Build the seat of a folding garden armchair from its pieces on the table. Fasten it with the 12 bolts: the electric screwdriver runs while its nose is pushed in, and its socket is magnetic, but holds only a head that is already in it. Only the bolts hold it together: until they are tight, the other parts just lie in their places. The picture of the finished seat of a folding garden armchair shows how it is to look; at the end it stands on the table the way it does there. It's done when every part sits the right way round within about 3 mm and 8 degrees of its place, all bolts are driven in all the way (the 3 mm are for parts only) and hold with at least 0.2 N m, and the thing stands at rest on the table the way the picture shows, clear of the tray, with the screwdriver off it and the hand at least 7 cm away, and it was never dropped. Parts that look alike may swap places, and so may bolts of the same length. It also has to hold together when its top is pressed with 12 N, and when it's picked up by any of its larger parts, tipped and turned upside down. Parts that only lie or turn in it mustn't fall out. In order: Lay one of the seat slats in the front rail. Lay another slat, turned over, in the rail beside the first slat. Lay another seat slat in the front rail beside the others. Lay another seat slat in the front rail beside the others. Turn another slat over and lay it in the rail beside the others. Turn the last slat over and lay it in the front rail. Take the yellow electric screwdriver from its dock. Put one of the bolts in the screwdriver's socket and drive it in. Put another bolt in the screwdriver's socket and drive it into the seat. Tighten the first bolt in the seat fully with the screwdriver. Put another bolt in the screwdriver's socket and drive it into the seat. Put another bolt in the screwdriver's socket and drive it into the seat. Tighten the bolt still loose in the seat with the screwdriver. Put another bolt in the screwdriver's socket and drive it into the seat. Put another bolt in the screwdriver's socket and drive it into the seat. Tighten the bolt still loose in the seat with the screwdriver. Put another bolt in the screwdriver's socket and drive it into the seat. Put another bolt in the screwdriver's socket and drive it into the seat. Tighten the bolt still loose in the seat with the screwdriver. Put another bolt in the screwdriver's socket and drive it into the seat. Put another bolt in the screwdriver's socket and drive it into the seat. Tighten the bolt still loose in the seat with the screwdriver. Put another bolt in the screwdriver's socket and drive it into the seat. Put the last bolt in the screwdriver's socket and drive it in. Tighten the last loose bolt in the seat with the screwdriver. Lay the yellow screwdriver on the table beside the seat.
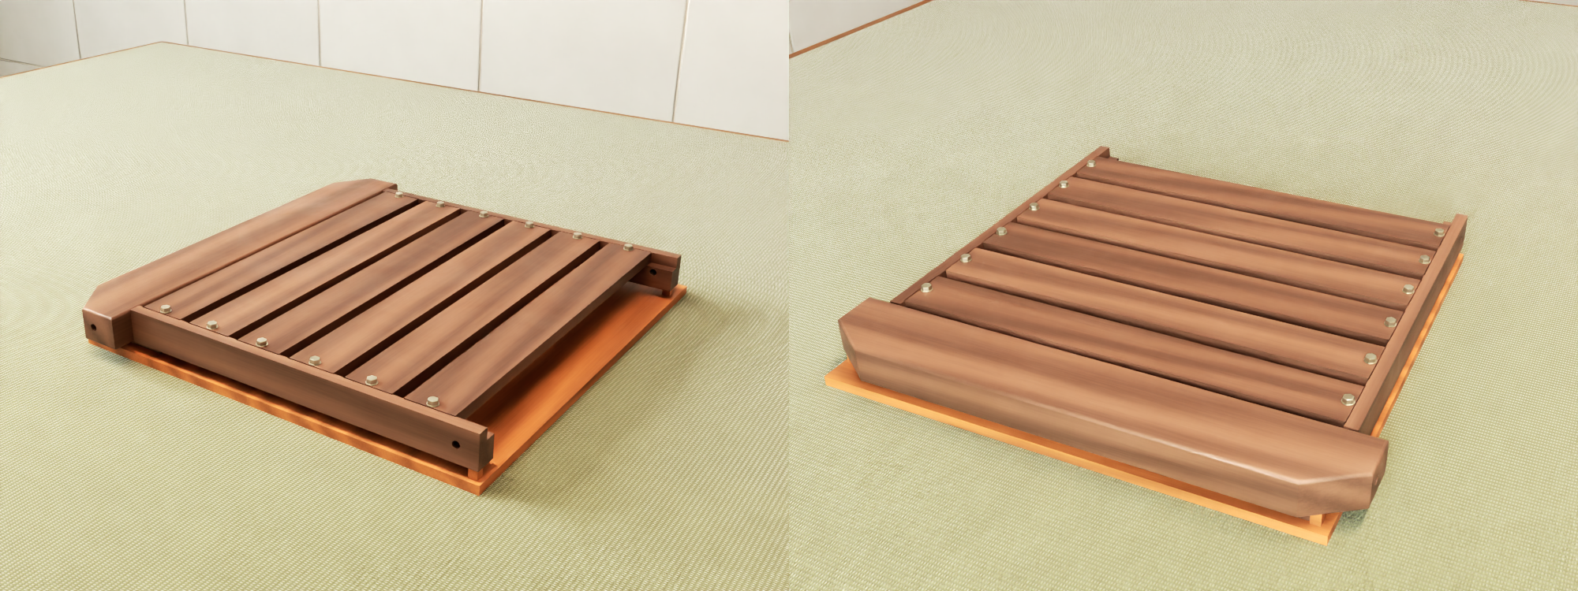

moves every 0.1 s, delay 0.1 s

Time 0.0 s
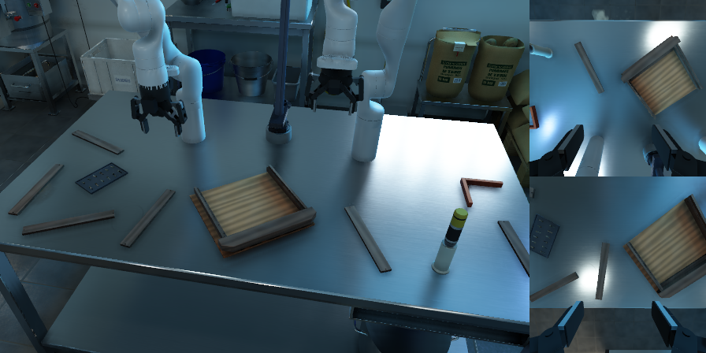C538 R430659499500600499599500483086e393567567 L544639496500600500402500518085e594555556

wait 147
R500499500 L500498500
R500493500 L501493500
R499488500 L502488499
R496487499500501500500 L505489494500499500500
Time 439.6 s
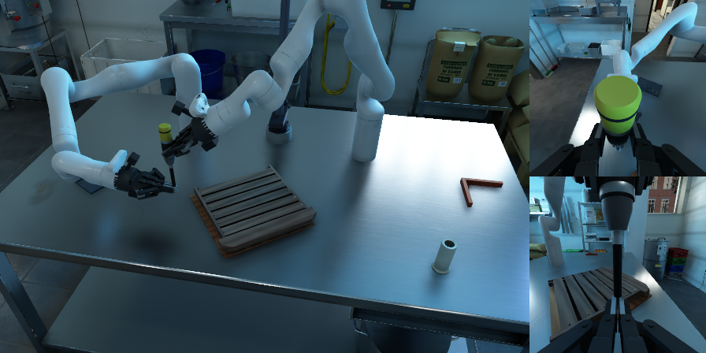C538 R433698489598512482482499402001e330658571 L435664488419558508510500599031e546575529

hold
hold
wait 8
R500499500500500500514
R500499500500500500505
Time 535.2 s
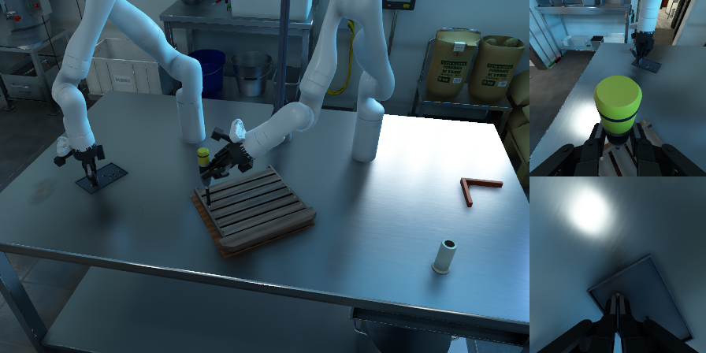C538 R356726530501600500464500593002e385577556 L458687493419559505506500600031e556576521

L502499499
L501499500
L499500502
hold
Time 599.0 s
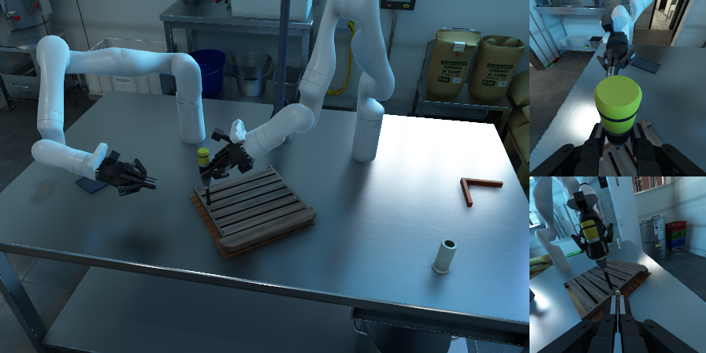C538 R421697492596520483479519404002e336632566 L458687493419558506507499600031e554576522

R515502496483498497500
R516502496486498497500
R518502496490499498500
R518502496
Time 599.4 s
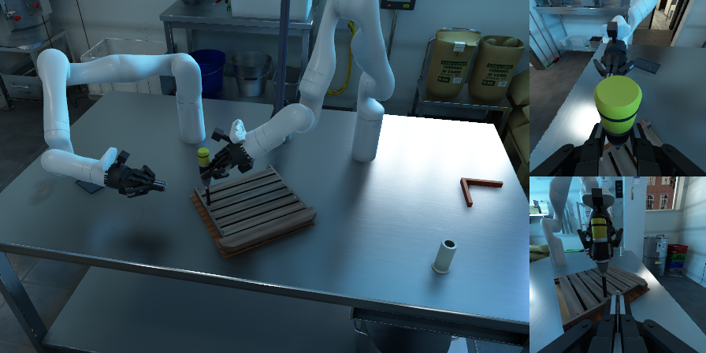C538 R428698490598512482482500402002e334641566 L458687493419558506507499600031e554576522

R516502497
R511501498
R507501499
R503500500500500500500
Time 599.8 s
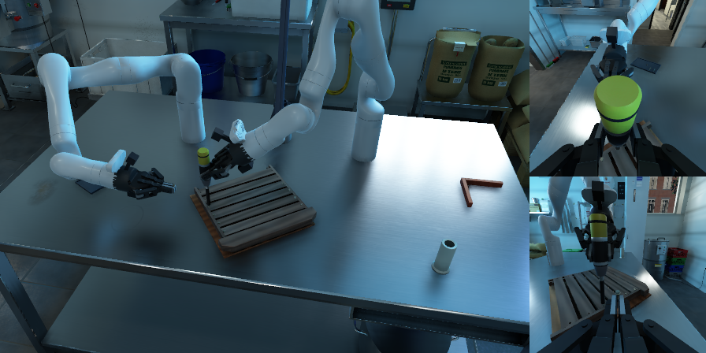C538 R433698489598512482482499402002e334642564 L458687493419558506507499600031e554576522

hold
R499500500
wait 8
L501501499
L501502499
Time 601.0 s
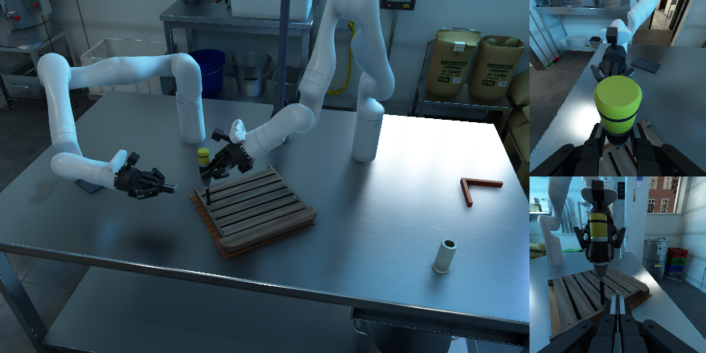C538 R433698489598512482482499402002e334642564 L458687493419558506507499600031e554576522

hold
L500501500
L500501500
L500502500
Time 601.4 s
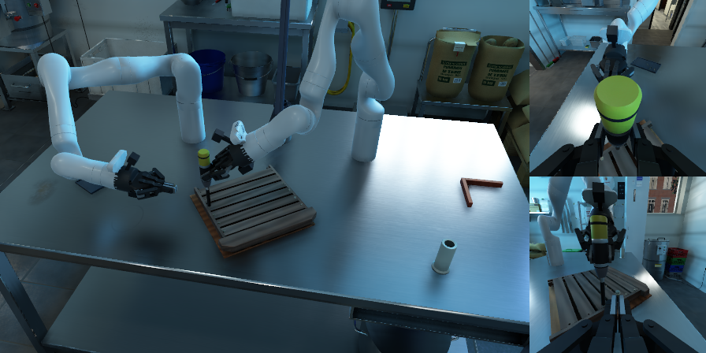C538 R433698489598512482482499402002e334642564 L458688493419558506507499600031e554577521

L501501500
L501502500
L502503501
L502505502
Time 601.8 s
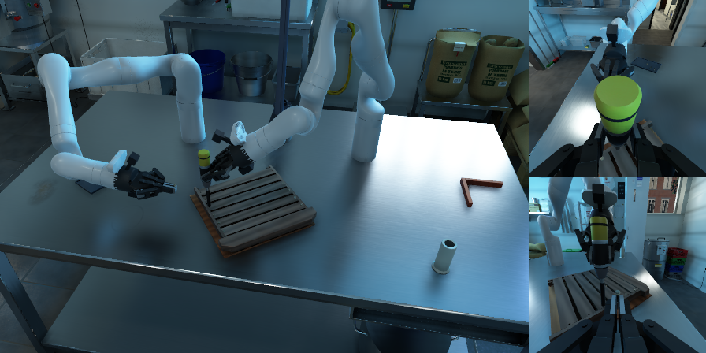C538 R433698489598512482482499402002e334642564 L458688493419558506507499600031e554577521

L502507502
L501508502
L501508502
L502508502
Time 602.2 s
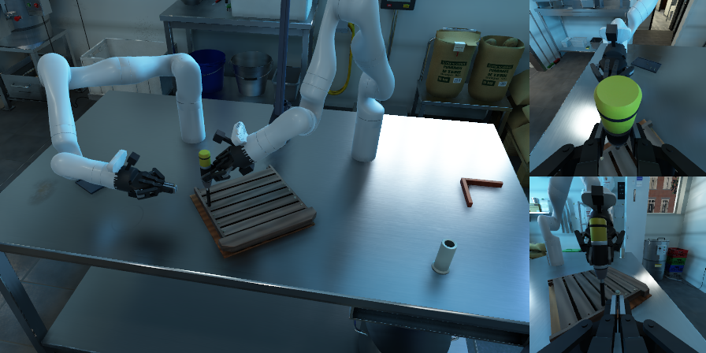C538 R433698489598512482482499402002e334642564 L459689493418557505507500600031e554577520

L502507501
hold
L502507501
L502508501
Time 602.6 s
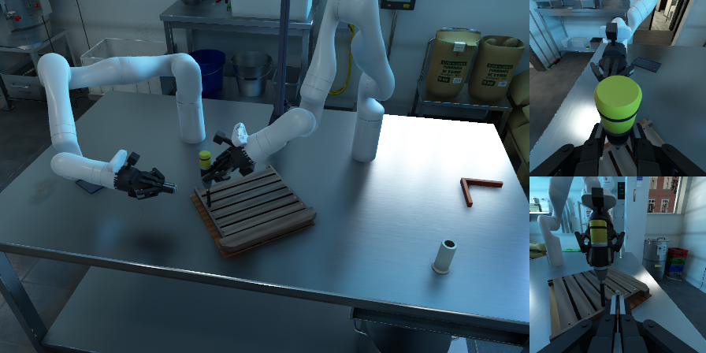C538 R433698489598512482482499402002e334642564 L459689493418557505507500600031e554578520

hold
hold
L502508501
hold
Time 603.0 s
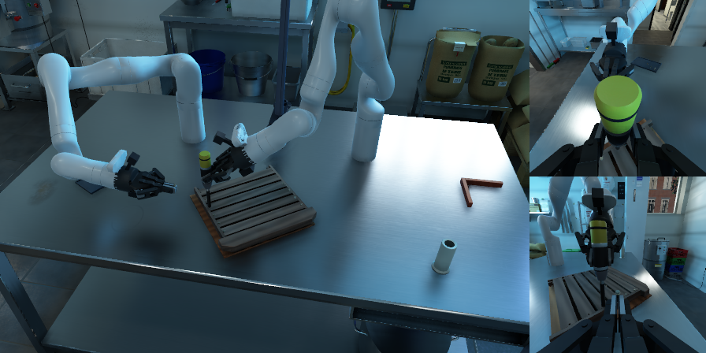C538 R433698489598512482482499402002e334642564 L459689493418557506507500600031e554578520

hold
hold
L501508501
hold
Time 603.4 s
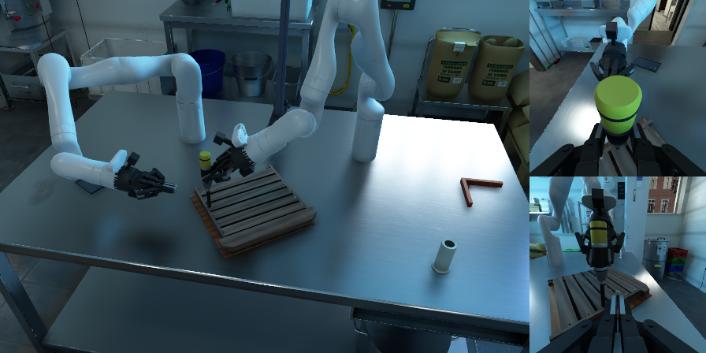C538 R433698489598512482482499402002e334642564 L459690493418557505507500600031e554578520

hold
hold
L502507501
hold
